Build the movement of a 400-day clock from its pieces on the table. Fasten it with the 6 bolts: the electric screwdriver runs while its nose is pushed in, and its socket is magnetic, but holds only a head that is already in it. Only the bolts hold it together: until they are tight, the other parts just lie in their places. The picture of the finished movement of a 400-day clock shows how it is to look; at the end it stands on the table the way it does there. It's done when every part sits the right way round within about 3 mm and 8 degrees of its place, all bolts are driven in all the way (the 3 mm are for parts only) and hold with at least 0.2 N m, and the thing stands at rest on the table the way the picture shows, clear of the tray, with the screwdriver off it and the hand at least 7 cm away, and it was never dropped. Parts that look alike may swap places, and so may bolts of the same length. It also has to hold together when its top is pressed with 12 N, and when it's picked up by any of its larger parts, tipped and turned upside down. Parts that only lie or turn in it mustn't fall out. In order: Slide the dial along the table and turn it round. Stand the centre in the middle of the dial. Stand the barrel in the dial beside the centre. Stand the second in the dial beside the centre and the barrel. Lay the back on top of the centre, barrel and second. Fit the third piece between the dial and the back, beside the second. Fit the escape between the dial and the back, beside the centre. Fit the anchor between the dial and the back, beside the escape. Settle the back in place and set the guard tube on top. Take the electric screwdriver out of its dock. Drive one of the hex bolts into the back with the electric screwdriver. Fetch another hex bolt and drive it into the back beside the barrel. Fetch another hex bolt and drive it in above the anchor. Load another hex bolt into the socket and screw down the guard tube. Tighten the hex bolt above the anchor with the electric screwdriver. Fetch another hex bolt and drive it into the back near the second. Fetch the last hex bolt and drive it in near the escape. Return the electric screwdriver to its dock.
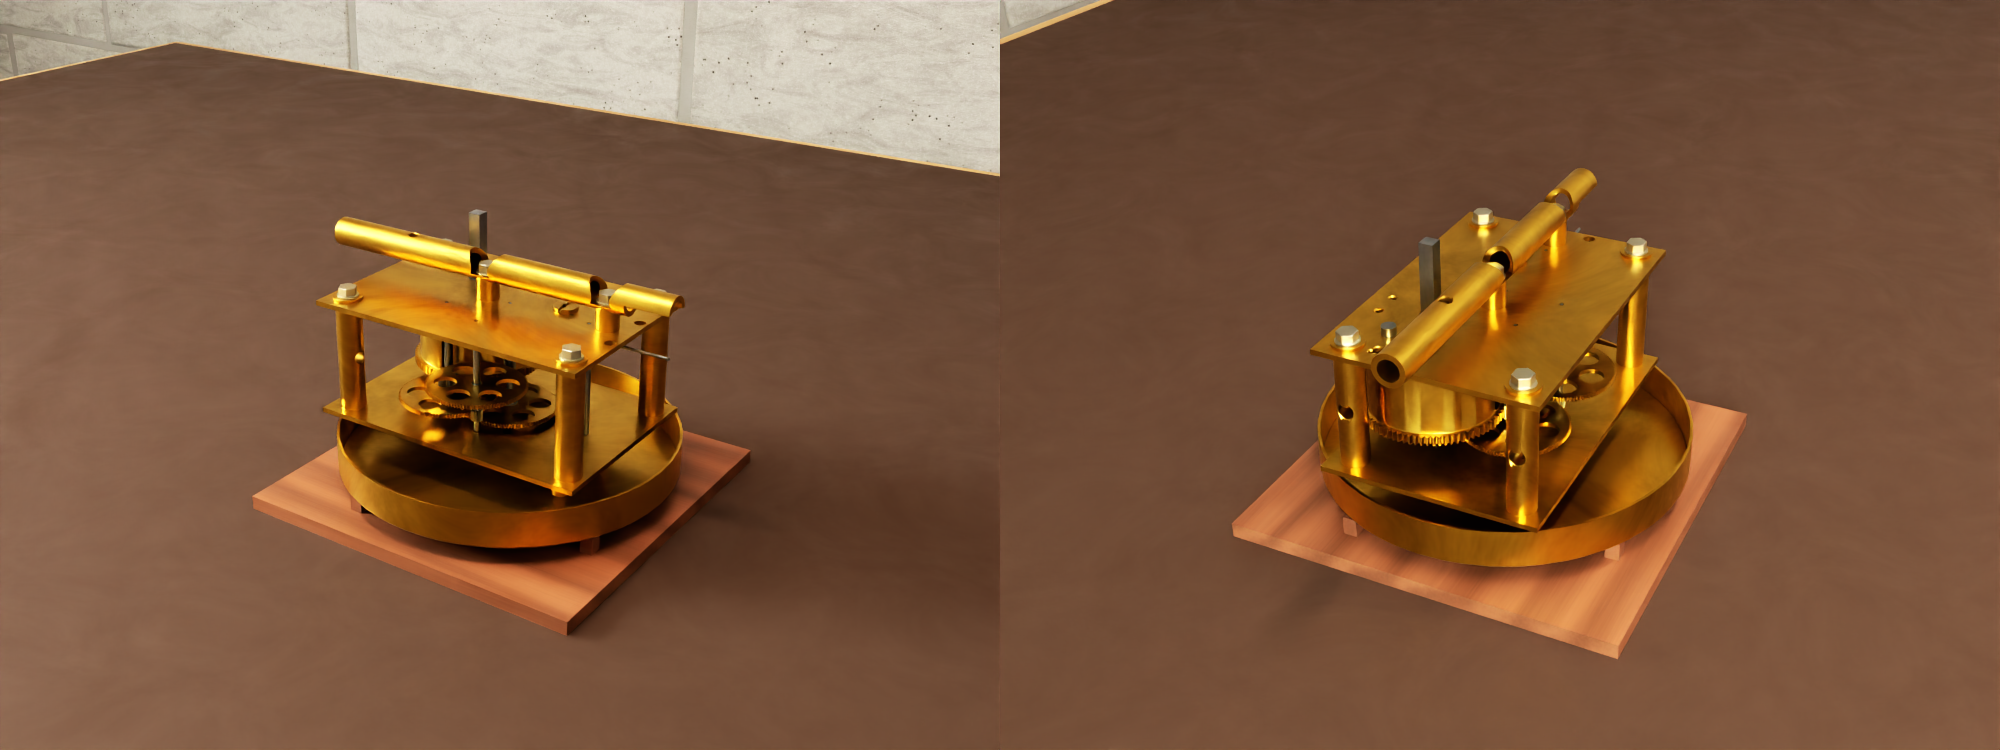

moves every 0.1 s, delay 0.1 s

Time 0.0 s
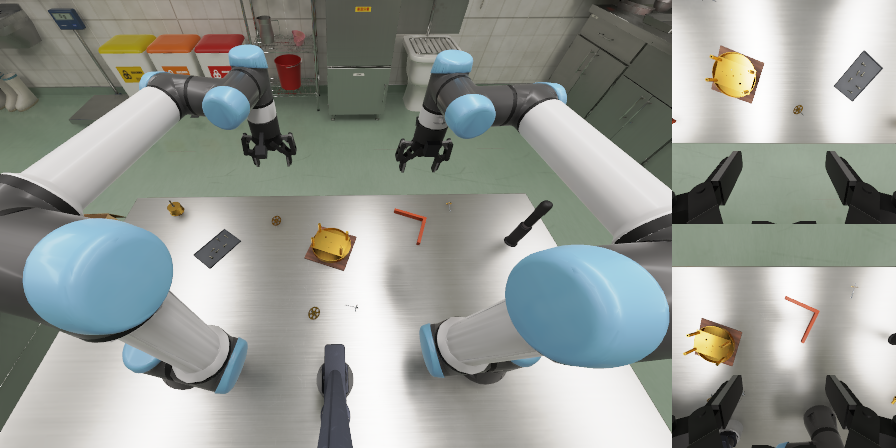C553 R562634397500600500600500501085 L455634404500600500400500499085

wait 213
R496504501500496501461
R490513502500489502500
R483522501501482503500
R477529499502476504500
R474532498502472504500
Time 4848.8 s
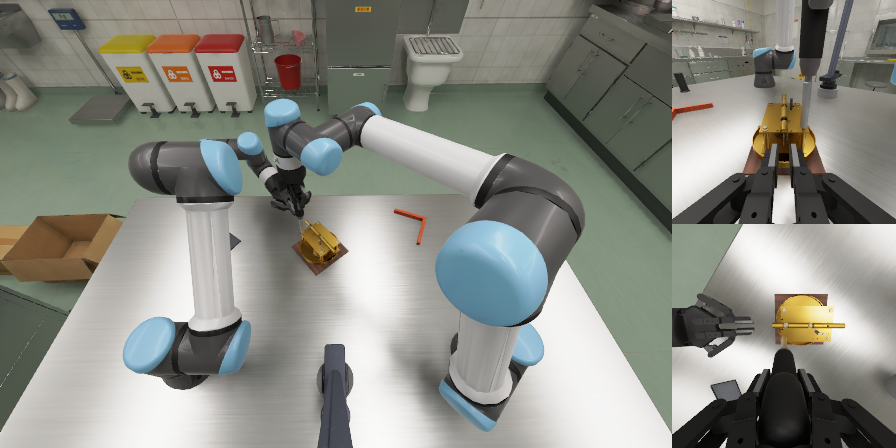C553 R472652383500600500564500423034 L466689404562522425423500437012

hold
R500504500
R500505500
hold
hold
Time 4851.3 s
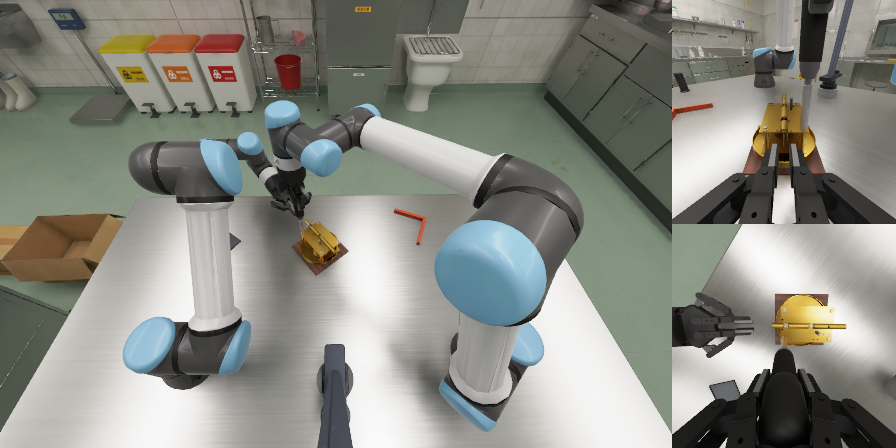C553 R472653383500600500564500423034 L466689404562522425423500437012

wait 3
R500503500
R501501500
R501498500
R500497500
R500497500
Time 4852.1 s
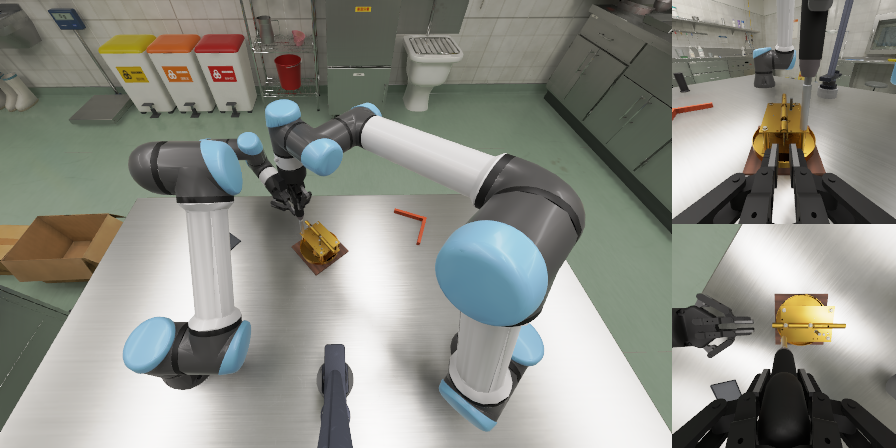C553 R472652383500600500564501423034 L466689404562522425423500437012

R500494500
R500493500
R500494500
hold
hold
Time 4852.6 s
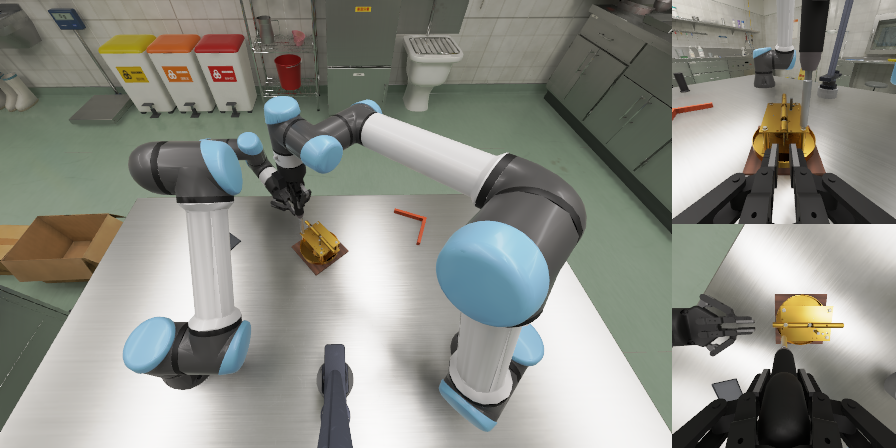C553 R472651383500600500564501423034 L466689404562522425423500437012

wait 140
R500498500
R500493500
R500486499
R500481500
R500479501
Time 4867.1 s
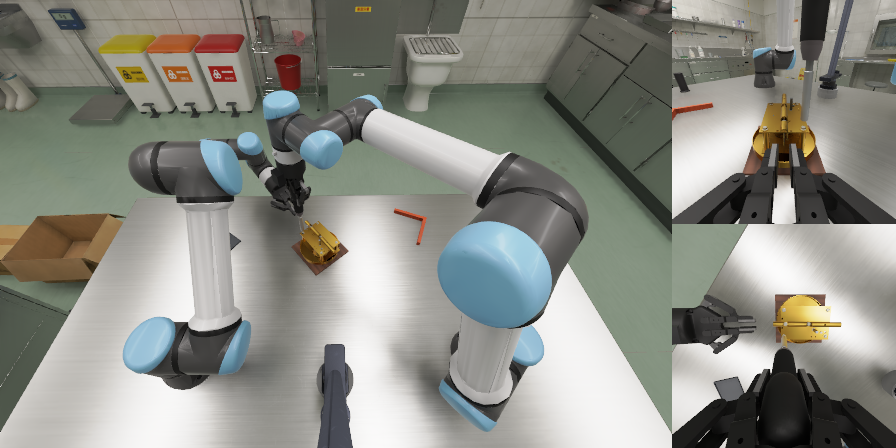C553 R472647383500600501564501423034 L466689404562522425423500437012

R501481500
R501485500
R500491500
hold
hold
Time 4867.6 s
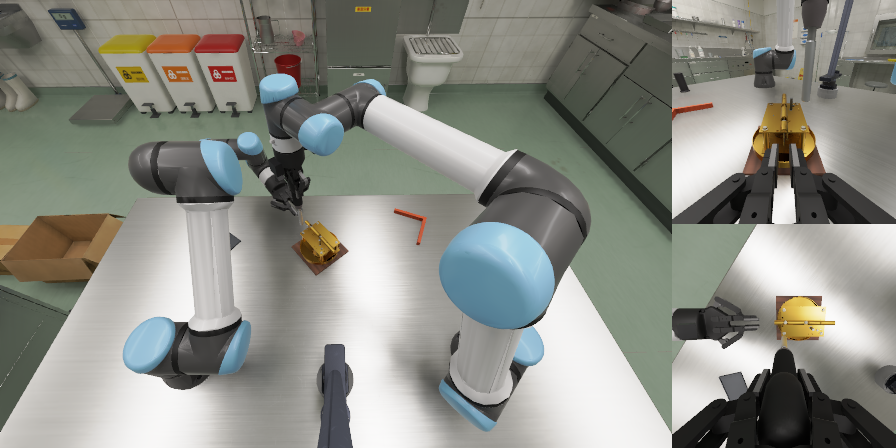C553 R472639383500600501564501423034 L466689404562522425423500437012

hold
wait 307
R501499500 L500499500500500500540
R507498506500502500500 L496495505500500500540
R515497515500504500500 L491490512500500500540
R526497524500506500500 L484484520500500500535
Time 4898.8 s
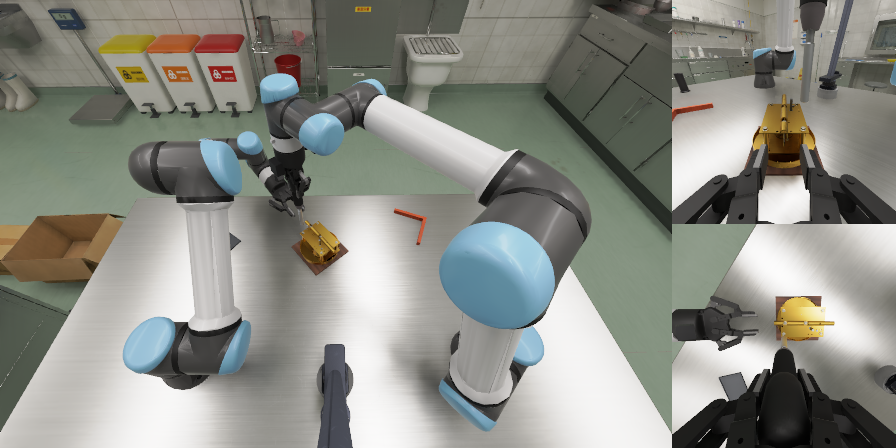C553 R473639384500600501563501422034 L465688405562522425423500437051

R535497529500509500500 L478479525
R540495531500510500500 L475476527
R541495531500510500500 L477476527
R541496530500510499500 L481479523
R541496529500510499500 L485484518
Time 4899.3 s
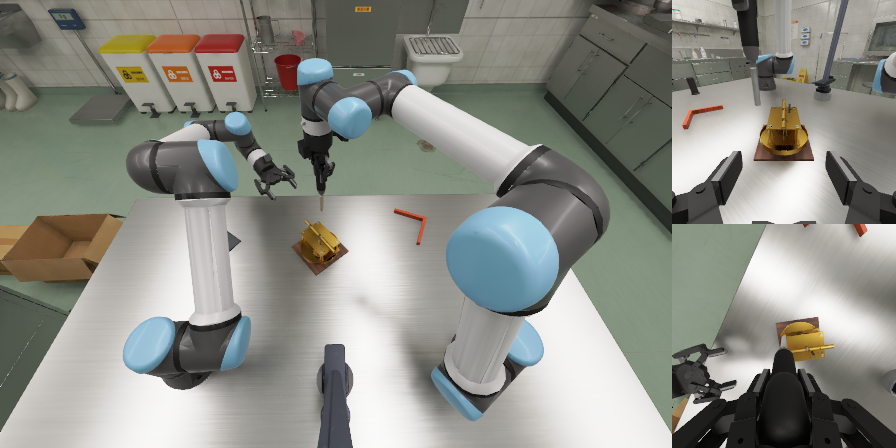C553 R492638399499600500550501413034 L454676418562523425423500436085

R543496527500510499500 L490488513
R545496526501511500500 L492491510
R546497524501511500500 L495495505
R547497523500510500500
R548497520500510499500 L500500500
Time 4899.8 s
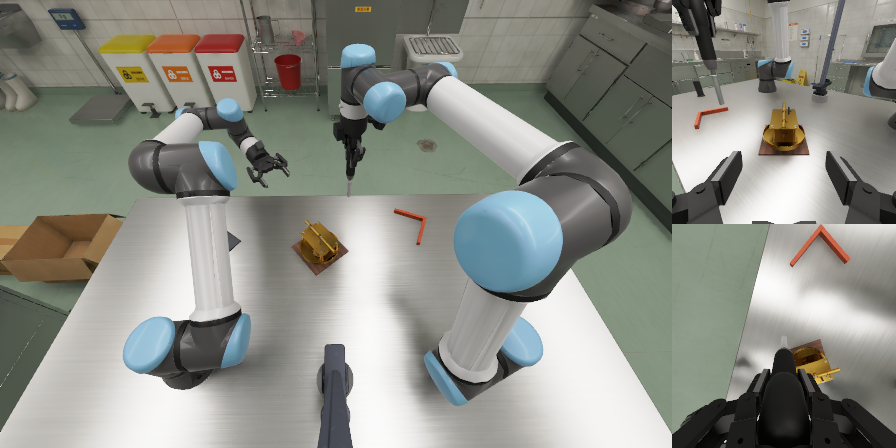C553 R516636413499600501532501405034 L449670425562523425423500436085

R547497517500511499500
R548496515500511499500
R549496513500511500500
R549495511500511500500
R548495509500511499500
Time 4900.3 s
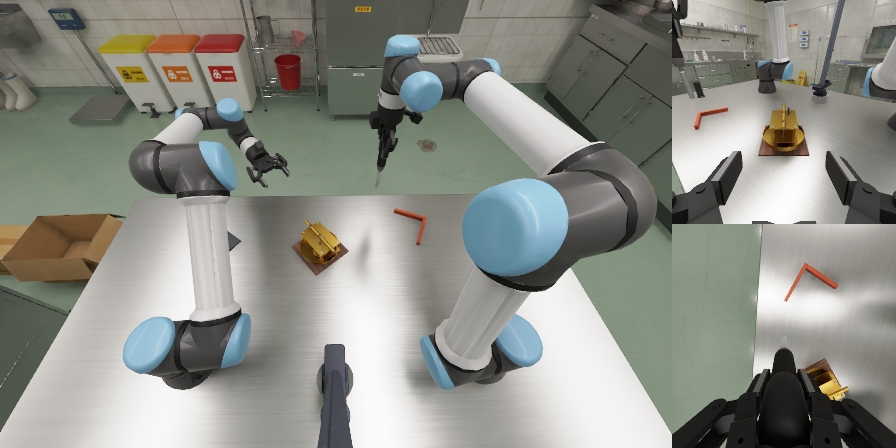C553 R542635423499600500512500401034 L449670425562522425423500437085

R548496508500511499500
R550496507500511499500
R552497504500511499500
R552498501500511500500
R553497499500512500500
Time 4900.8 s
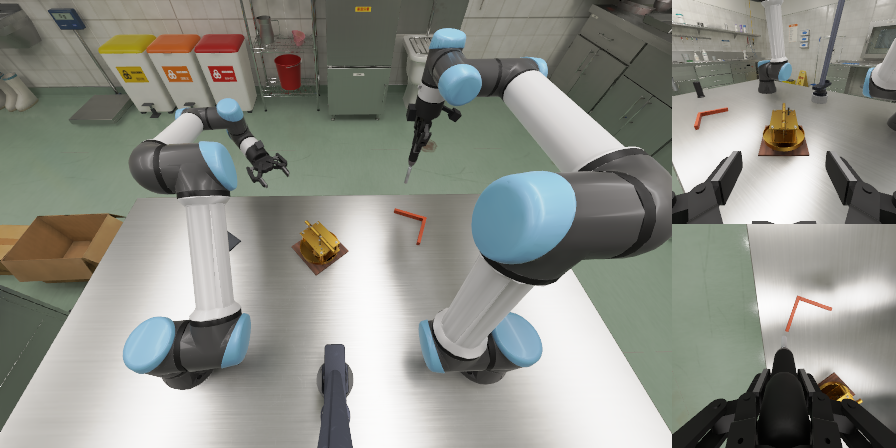C553 R569633426500600500491500400034 L449670424562522425423500437085

R553497498500512499500
R552497496500512499500
R552497494500512499500
R552497492500512500500
R551497490500512500500
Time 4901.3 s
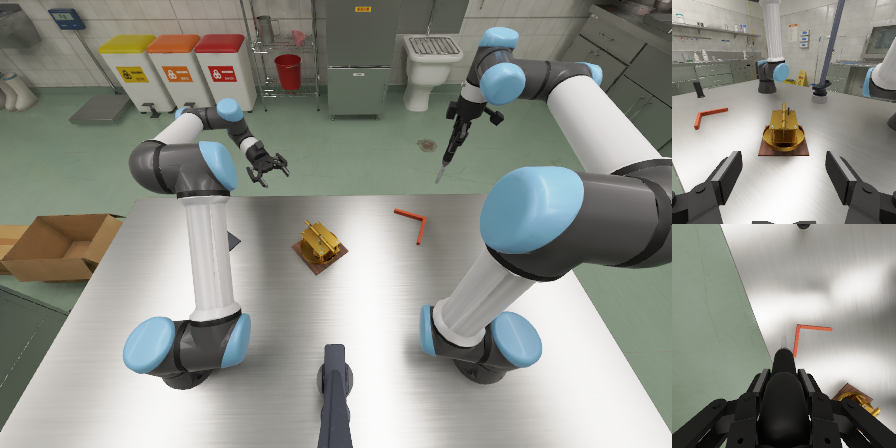C553 R598632425500600501469500405034 L449670425562522425423500437085

R549497487500512499500
R550497485500513499500
R550497483500513499500
R548498482499512499500
R548498480499513499500
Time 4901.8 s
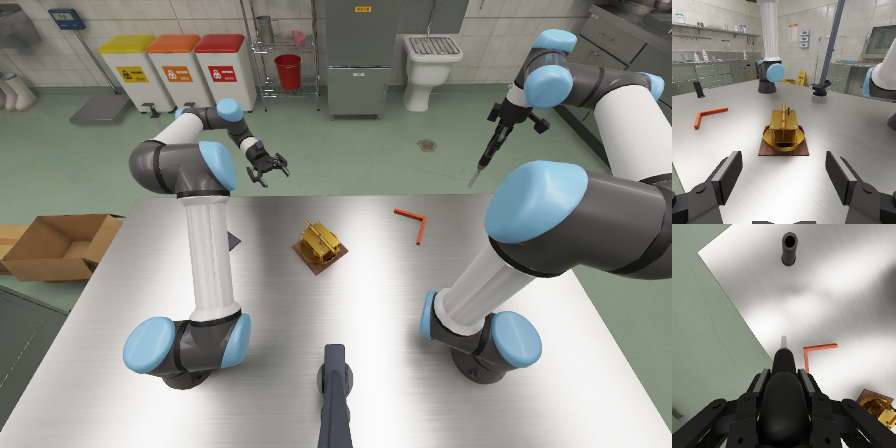C553 R625631417500600501448501415034 L449670425562522425423500437085

R545498478500513500500
R544499475500513500500
R544498472500513499500
R543498470500513499500
R541499469500513499500
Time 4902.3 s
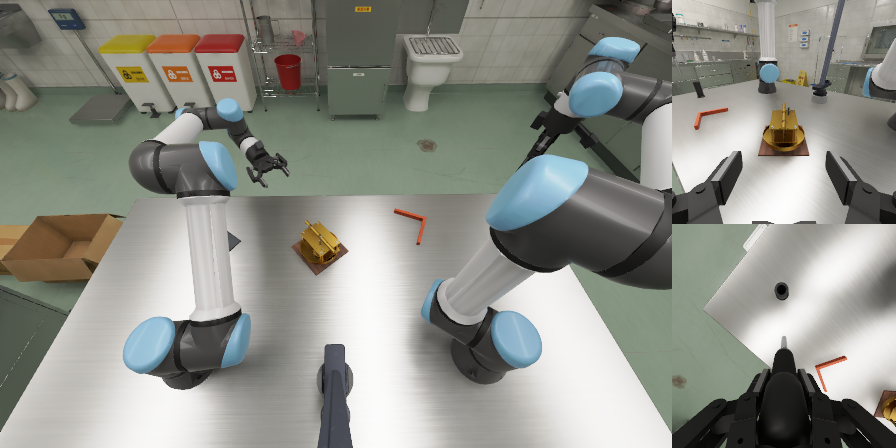C553 R650631404500600501428500430034 L449670425562522425423500437085

R537502468499513500500
R534505469499513500500
R524512477499509499500
R511521489499504499500
R503522497
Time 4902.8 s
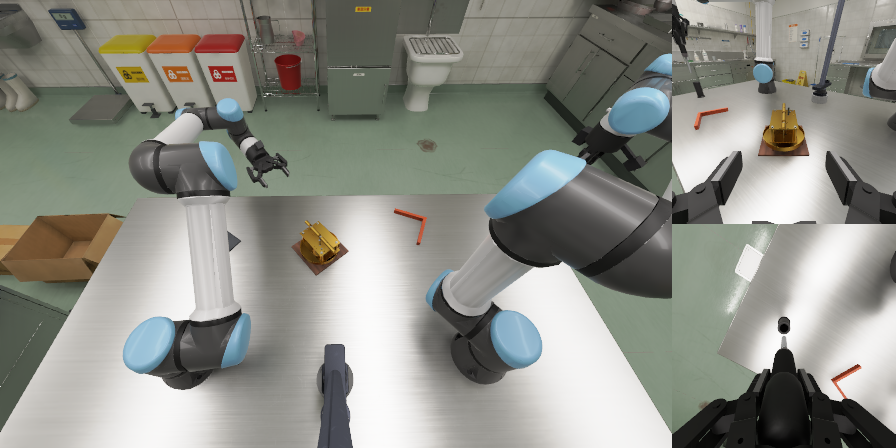C553 R669634388500600501415500448034 L449670425562522425423500437085

R500516499
R499508500
hold
hold
hold
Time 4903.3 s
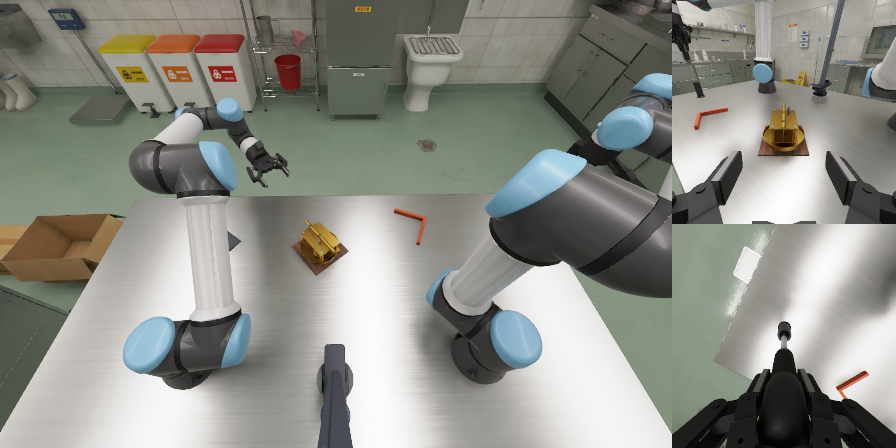C553 R670641387500600500414501449034 L449670425562522425423500437085

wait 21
R500502500
R500511500
R500519500
R500524499
R500524499
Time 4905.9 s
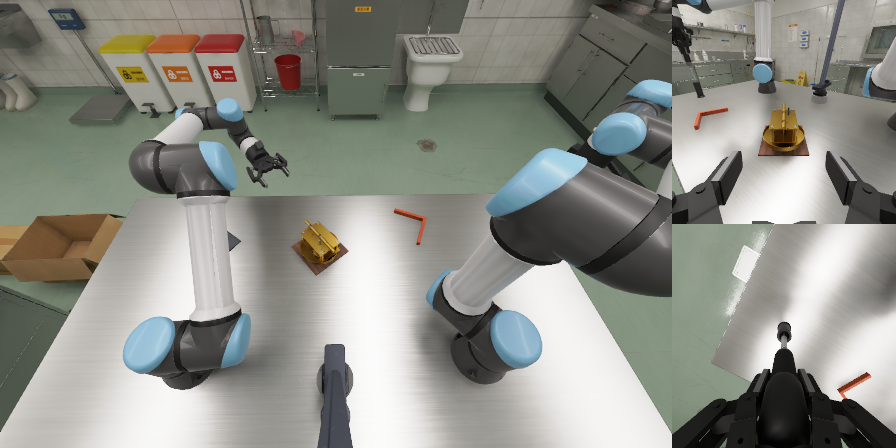C553 R670646387500600500414500449034 L449670425562522425423500437085

R500525500
R500524500
R499524499
R499523499
R500521500
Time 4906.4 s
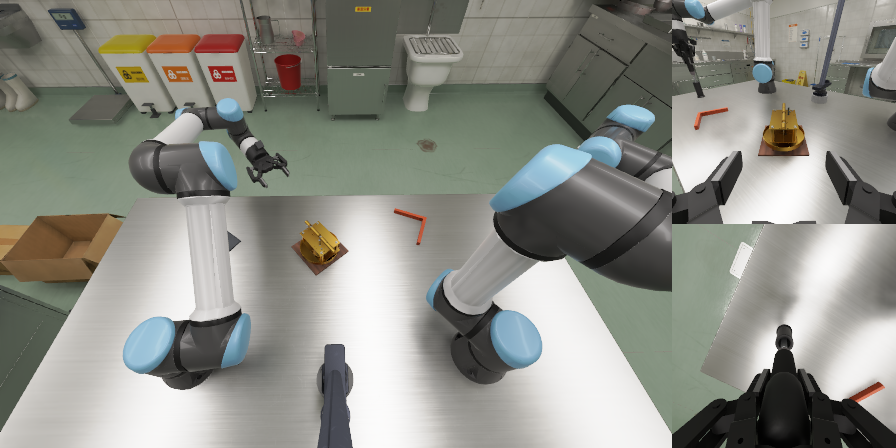C553 R670660387500600500414500449034 L449670425562522425423500437085

R500517500
R500512500
R500508500
hold
hold
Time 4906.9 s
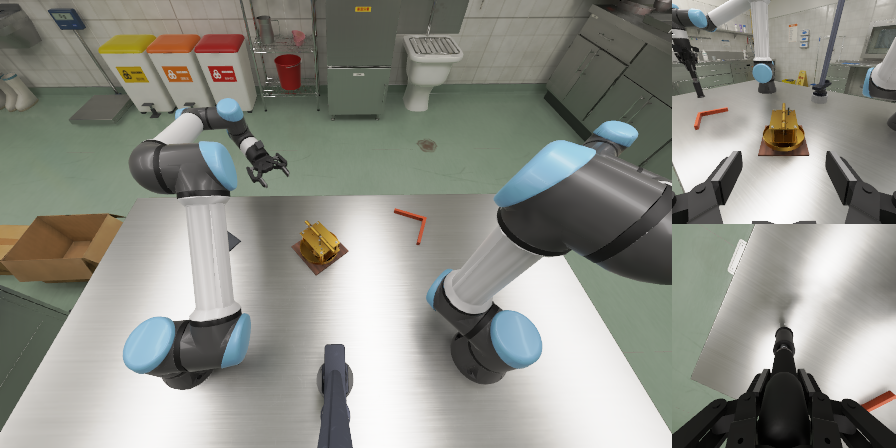C553 R670669387500600500414501449034 L449670425562522425423500437085

R500499500
hold
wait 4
R500502500
R500504500
R500505500
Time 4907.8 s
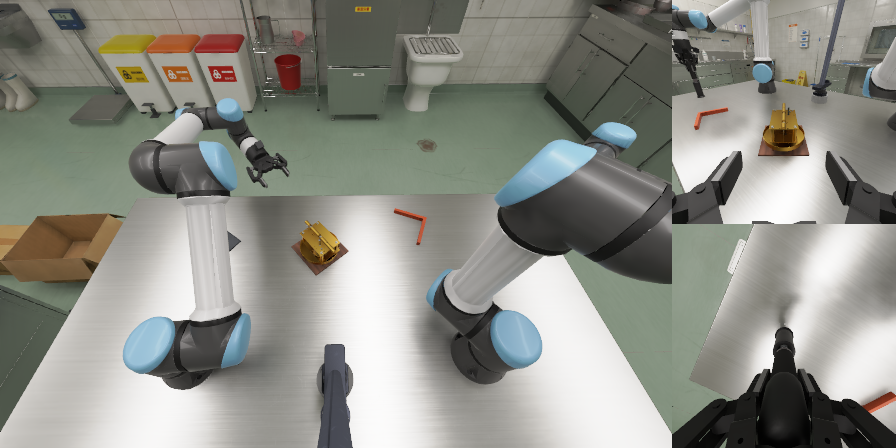C553 R670670387500600500414500449034 L449670425562522425423500437085

R500504500
R500505500
R500504500
R500502500
hold
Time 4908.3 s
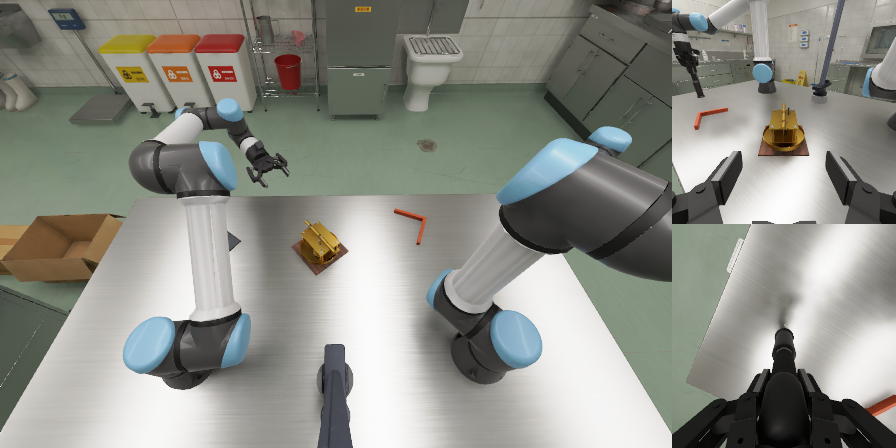C553 R670672387500600500414500449034 L449670425562522425423500437085

R500499500
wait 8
R500500500500500500519
hold
hold
hold
hold
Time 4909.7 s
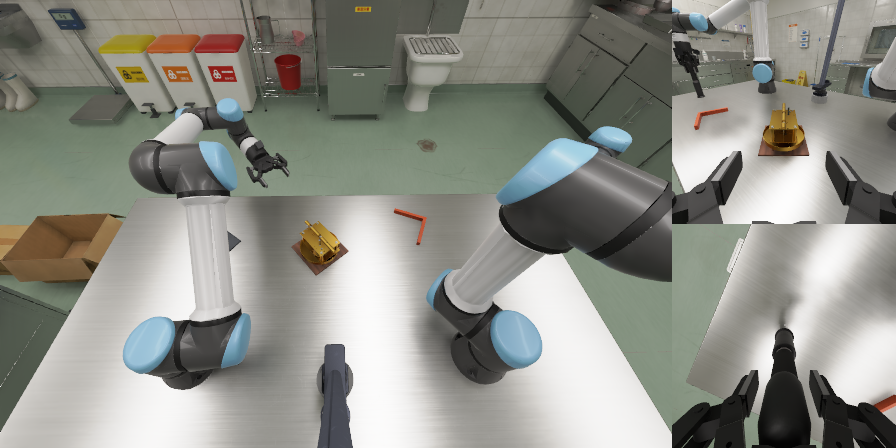C553 R670672387500600500414500449055 L449670425562522425423500437085

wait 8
R500497500
R500492500
R500485500
R500479500
R500475500
R500472500
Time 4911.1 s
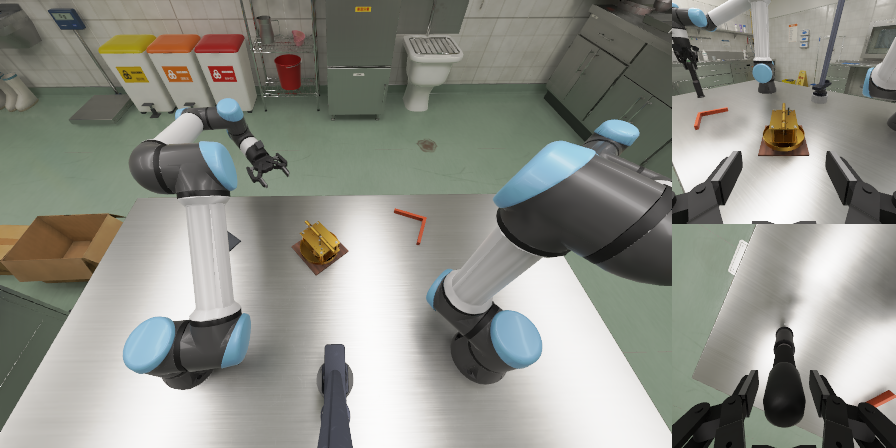C553 R670666387501600500414501449055 L449670425562522425423500437085

R499473500
R499476500
R499482501
R499486501
R499492500
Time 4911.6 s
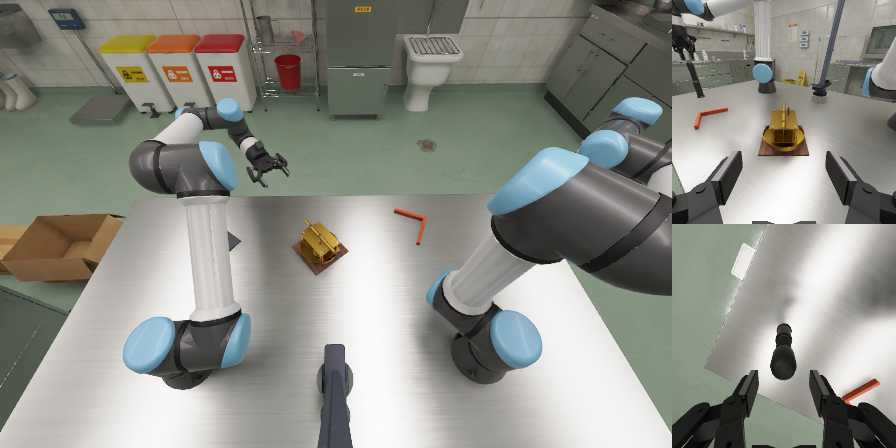C553 R670653387501600500414501449055 L449670425562522425423500437085

R500496500
hold
hold
hold
hold
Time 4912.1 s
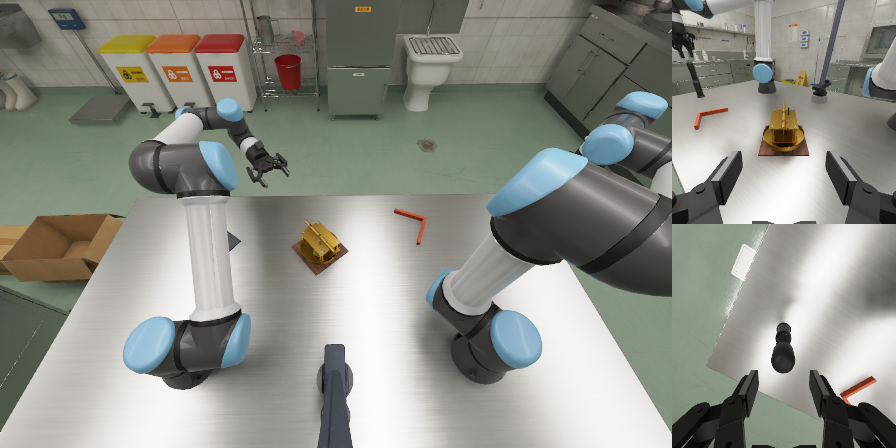C553 R669651387500600500414501449055 L449670425562522425423500437085

hold
hold
hold
hold
hold
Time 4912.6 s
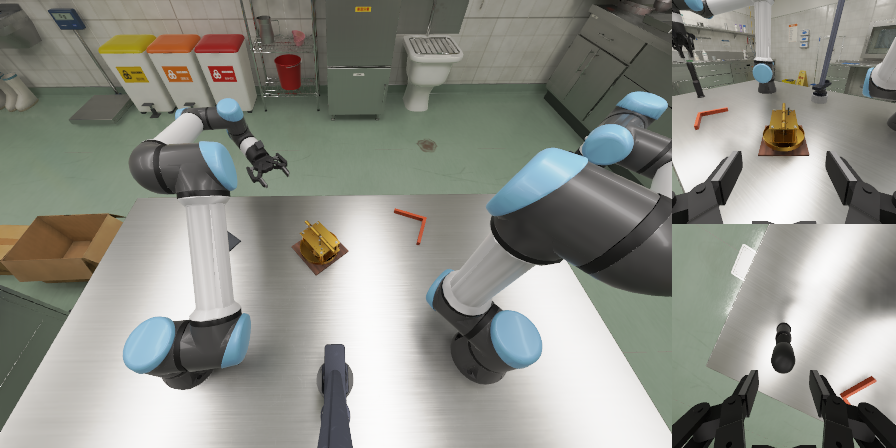C553 R669651387500600500414500449055 L449670425562522425423500437085

done
